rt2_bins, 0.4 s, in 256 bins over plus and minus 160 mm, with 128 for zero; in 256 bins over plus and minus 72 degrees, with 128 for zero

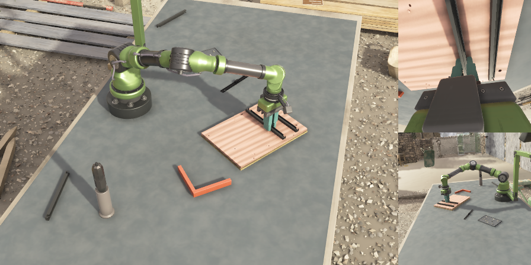R 542 -10 33, -1 0 -100, 59 81 -1, 13. Camera 716 -1380 1203, -23 71 -66, 96 29 -2

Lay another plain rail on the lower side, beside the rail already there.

0 127 128 127 128 128 128 254
